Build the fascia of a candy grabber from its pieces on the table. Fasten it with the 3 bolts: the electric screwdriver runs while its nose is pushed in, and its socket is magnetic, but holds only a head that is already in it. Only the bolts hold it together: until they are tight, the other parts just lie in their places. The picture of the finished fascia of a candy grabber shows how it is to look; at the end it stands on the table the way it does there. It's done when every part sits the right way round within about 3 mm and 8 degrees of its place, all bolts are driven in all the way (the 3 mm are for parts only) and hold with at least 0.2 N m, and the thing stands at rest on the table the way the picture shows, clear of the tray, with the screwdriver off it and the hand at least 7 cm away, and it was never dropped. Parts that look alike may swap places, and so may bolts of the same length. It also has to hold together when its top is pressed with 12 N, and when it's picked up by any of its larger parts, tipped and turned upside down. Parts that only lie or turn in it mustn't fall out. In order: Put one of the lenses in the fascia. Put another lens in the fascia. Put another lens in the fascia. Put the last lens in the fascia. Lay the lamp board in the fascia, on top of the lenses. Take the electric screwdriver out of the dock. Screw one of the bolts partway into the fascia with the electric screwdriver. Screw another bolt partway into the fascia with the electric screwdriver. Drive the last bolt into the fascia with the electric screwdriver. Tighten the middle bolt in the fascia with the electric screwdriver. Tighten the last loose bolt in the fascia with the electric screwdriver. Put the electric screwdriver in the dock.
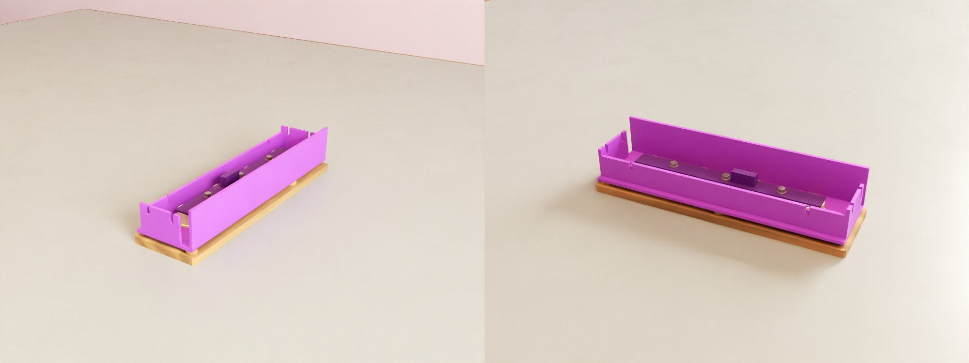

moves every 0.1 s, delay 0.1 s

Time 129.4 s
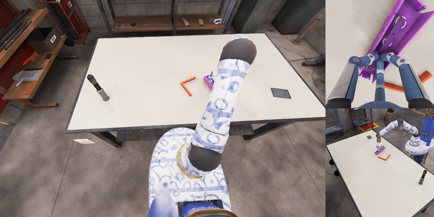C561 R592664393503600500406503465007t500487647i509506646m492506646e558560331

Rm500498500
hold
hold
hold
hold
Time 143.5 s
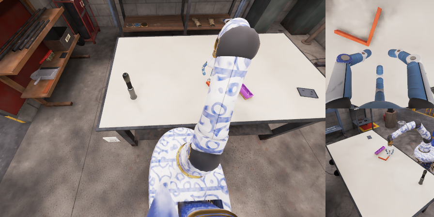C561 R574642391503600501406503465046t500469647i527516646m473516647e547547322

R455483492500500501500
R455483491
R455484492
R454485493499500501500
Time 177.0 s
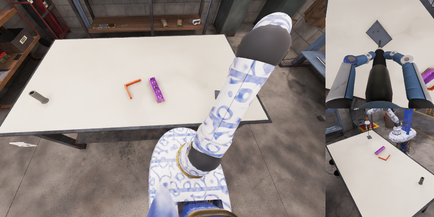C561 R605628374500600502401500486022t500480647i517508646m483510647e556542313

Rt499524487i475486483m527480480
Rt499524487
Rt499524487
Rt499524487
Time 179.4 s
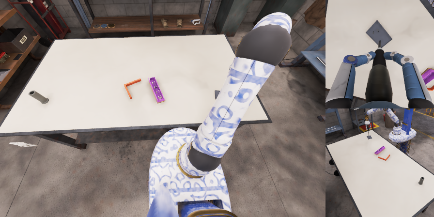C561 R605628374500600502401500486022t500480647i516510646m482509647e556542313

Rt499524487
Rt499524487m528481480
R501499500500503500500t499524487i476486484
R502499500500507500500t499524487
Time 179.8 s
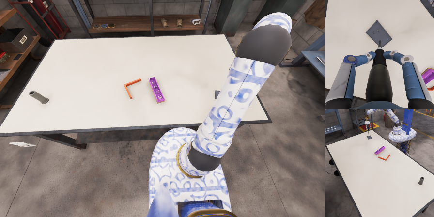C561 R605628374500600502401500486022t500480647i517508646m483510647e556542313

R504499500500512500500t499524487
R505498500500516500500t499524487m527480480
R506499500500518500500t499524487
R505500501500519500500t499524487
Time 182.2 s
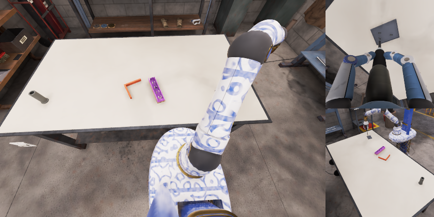C561 R617633375502600501450500587022t500480647i516509646m482509647e557550322

Rt498524487
Rt498524487
Rt498524487
Rt498524487
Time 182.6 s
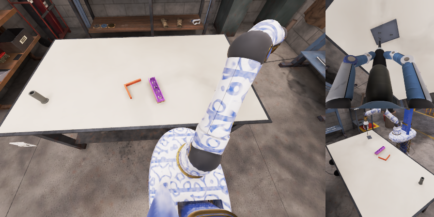C561 R616633375502600501450500587022t500480647i517508646m483510647e557550322

Rt498524487
Rt498524487
Rt499524487i476486484
Rt499524487
Rt499524487
Rt499524487
Rt499524487
Rt499524487m527480479
Rt499524487
Rt499524487
Rt499524487
Rt499524487
Rt499524487i476487484
Rt499524487
Rt499524486
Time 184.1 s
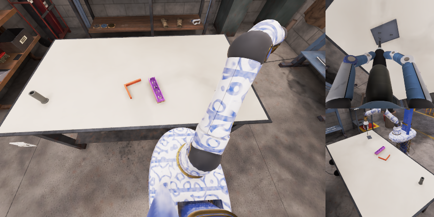C561 R616633375502600501450500587022t500480647i517508646m483510647e557550322

Rt499524486
Rt499524487m527481480
Rt499524487i477485484
Rt499524487i477484484
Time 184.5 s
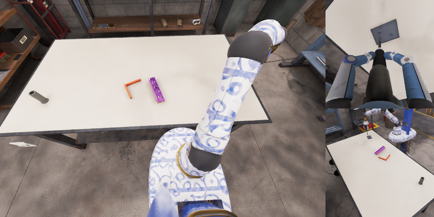C561 R616633375502600501450500587022t500481646i516510646m482508647e557550322

Rt498524487
Rt498524487m528483480
Rt498524487
Rt498524487i478483484
Rt498524487
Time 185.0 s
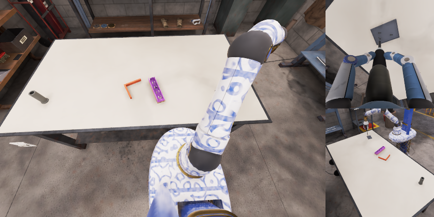C561 R616633375502600501450500587022t500481646i516510646m482508647e557550322

Rt498524487m529482480
Rt498524487m529482479
Rt498524487i477485484
Rt498524487i476486484
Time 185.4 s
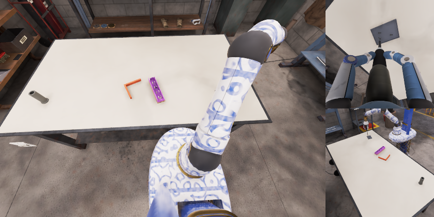C561 R616633375502600501450500587022t500480647i517508646m484510647e557550322

Rt498524487m527480479
R499502499t498524487
R497507497t499524487m527479479
R497509496t499524487i475487484
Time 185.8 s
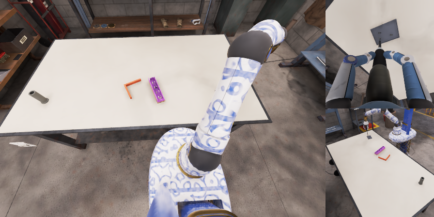C561 R616633375502600501450500587022t500481646i518508646m484510647e557550322

R498507497t499524487
R499505498t499524487
R499504499t499524487m526480480
R499503499t499524487
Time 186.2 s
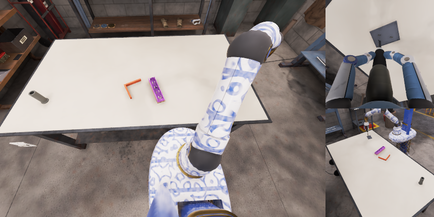C561 R615637374502600501450500587022t500481646i517509646m483510647e556549322

Rt499524487
R500500500t499524487
Rt499524487
Rt499524487
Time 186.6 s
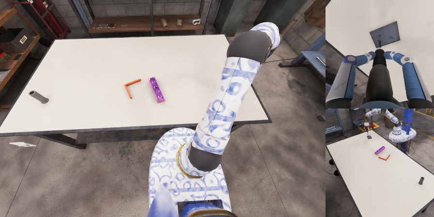C561 R615638374502600501450500587022t500481646i517509646m483509647e556549322

Rt499524487
Rt499524487
Rt499524487
Rt499524487
Rt499524487
Rt499524487
Rt499524487
Rt499524487
Rt499524487
Rt499524487
Rt499524487
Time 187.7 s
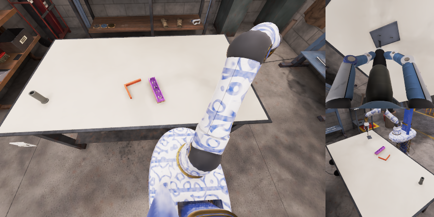C561 R615638374502600501450500587022t500481646i517509646m483509647e556549322

Rt499524487
Rt499524487
Rt499524487
Rt499524487
Rt499524487
Rt499524487
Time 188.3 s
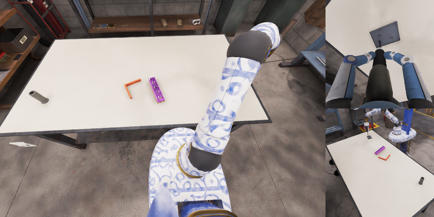C561 R615638374502600501450500587022t500481646i517509646m483509647e556549322

Rt499524487i476485484
R500500500500495500500t499524487
R501499501500488500500t499524487
R502499502500483500500t498524487i477484484m527482481
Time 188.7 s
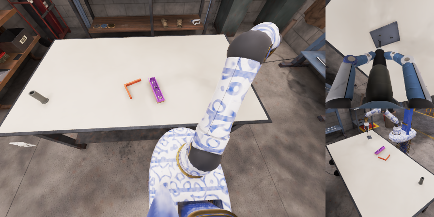C561 R615638374502600501446500584022t500481646i516510646m482508647e557549322

R502500502500482500500t498524487
R501500501500482500500t498524487m528483480e502501500
R501499501500481500500t498524487
R502499501500482500500t498524487i477483484
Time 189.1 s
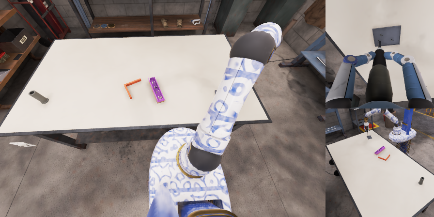C561 R616638375501600501426500567022t500481646i516510646m482508647e559550322

R502500501501482500500t498524487
R502500501501482500500t498524487
R502499502500482500500t498524487
R502499503500482500500t498524487
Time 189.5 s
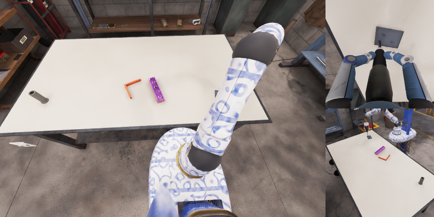C561 R617638375501600502410500544022t500480646i517509646m483509647e561550321

R501499502500482500500t498524487i476485484
R501499502500482500500t498524487m527480479
R502499502500482500500t498524487
R502499502500482500500t498524487
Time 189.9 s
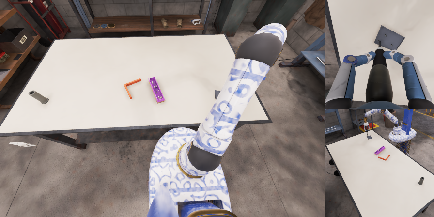C561 R617638376500600502402500519022t500481646i517508646m484510647e563550320

R502499501500482500500t499524487
R502499501501482500500t499524487i475486484
R501500501501482500500t499524487
R502500501500482500500t499524487
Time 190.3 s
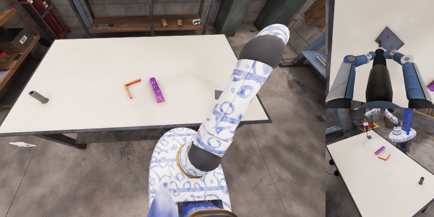C561 R618638377500600502400500492022t500481646i517508646m484510647e565551319

R501500501500483500500t499524487m527480480
R502500502500488500500t499524487
R503500502t499524487i476486484m527480480
R504500502t499524487
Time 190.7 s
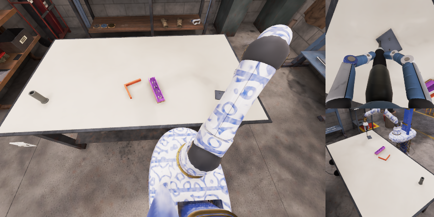C561 R619638377499600502404500473022t500481646i517509646m483509647e567551319

R503500502t499524487m526480480
Rt499524487
R500499501t499524487
R495497499501499496500t499524487m527481480e487492499
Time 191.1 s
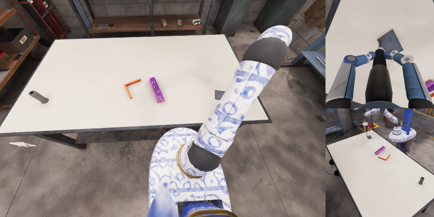C561 R620638378499600502404500472022t500481646i517510646m483509647e568552320

R488495499502499490500t499524487
R480495498502500485500t499524487i477484484m528482480
R477497497501501483500t499524487
R475501497501501482500t498524487m528483480
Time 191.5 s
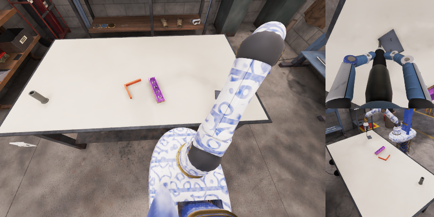C561 R616637378512599504405512472022t500481646i516510646m482508647e559547318

R473504497502501481500t498524487
R472506497502500481500t498524487i477483484
R473508498502500481500t498524487m529483480
R474510498502500481500t498524487
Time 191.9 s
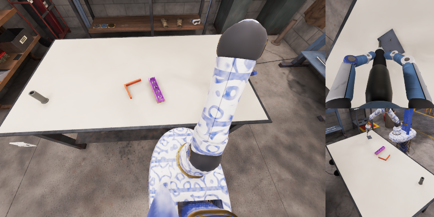C561 R606639377537593506411537473022t500481646i516510646m483508647e542541315

R474511497502500481500t498524487
R475513497502501481500t498524487i476483483
R476515497501501480500t498524487
R478516498501501480500t498524487
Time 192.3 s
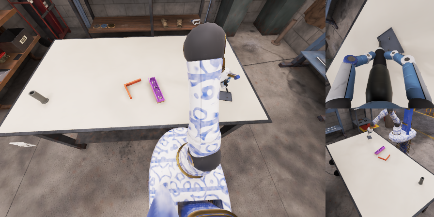C561 R596644376560580509424560475022t500481646i517510646m483509647e521544318

R479517498502500480500t498524487e430548512
R482518498502500481500t498524487
R484520498502501481500t498524487
R488519498502500483500t498525486
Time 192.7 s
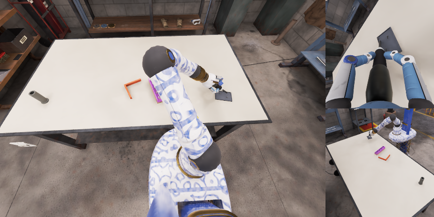C561 R588651375579560510443579477022t500481646i517510646m483509647e494563323

R491516499502500485500t498525486
R495509499501500490500t498524487
Rt498524487i476482483
Rt498524487
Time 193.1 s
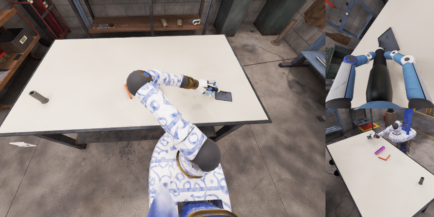C561 R584657374590541511462590479022t500481646i517510646m483509647e479584323

Rt498524487m528483480
Rt498524487
Rt498524487
Rt498524487
Rt498524487m529484480
Rt498524487
Rt498524487
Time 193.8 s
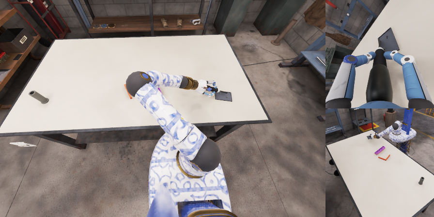C561 R584657374590541511461590479022t500481646i517510646m483509647e479584323

Rt498524487m528483480
Rt498524487
Rt498524487i475482482
Rt498524487
Rt498524487
Rt498524487
Rt498524487
Rt498524487
Rt498524487
Rt498524487
Rt498524487
Rt498524487
Rt498524487
Rt498524487
R502500501t498524487
R506501503t498524487
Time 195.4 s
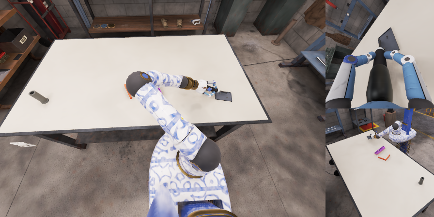C561 R584657375590541511461590479022t500481646i517509646m483509647e479584323

R508501504t498524487
R508501502t498524487
R506501501t498524487
R505501501t498524487
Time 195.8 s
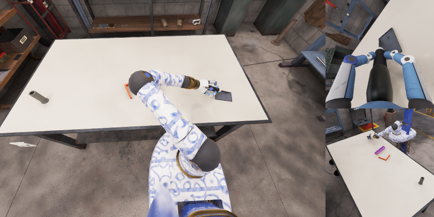C561 R587658375590541510461590479022t500481646i517509646m483509647e480585325

R504500501t498524487
R503500500t498524487
R502500500t498524487
R502500500t498524487
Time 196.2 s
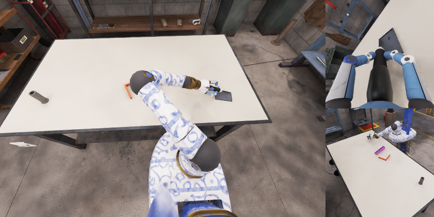C561 R589659376590541510461590479022t500481646i517509646m483509647e481586326

Rt498524487
Rt498524487
Rt499523487
Rt499523487
Rt499523487i474482481
Rt499523488
R500499500499499500500t499523488
R501499500493497500500t499523488
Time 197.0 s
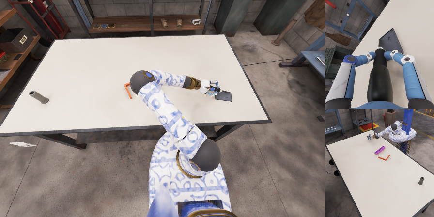C561 R589659376590541510461590479022t500481646i517510646m483509647e481586327

R501499500486494499500t499523488
R501499500483492499500t499523488
R500499500483492499500t499523487m528484480
R500500500483492499500t499523488e505494501
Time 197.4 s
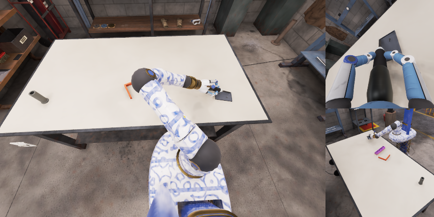C561 R589658376590542510465585461022t500481646i517510646m483509647e483583327

R501500500482492499500t499523488
R501499500482491498500t499523488
R501499500482492499500t499523488
R501499500482492499500t499523488
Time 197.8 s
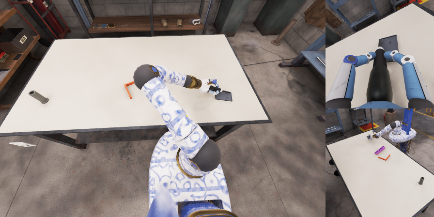C561 R589658376590543510473572437022t500481646i517510646m483509647e486580328

R501499501483492499500t499523488
R501500500483492498500t499523488
R500500500482492498500t499523487
R501500500482492499500t499523488
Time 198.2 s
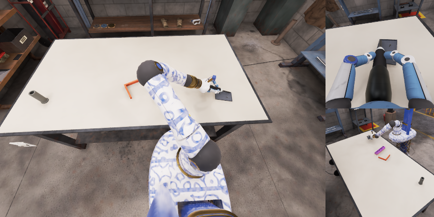C561 R589658376590543509482554417022t500481646i517510646m483509647e490577329

R501500501483492499500t499523488
R501499501483492499500t499523488
R501500501484492499500t499523488
R501500500490495499500t498523488
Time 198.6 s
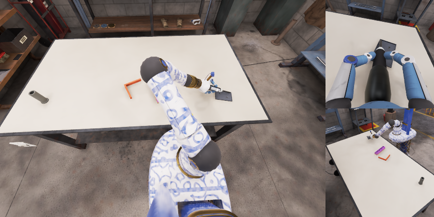C561 R589658376589544508495528404022t500481646i516510645m483509647e494573330

Rt498523488
R501499500499500500500t498523488i476481482
Rt498523488m529486481
Rt498523488
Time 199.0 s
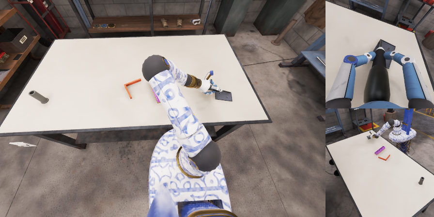C561 R589658376590544508499521402022t500481646i516510645m483508647e495572330

Rt498523488
Rt498523488
Rt498523488
R499498499t498523488
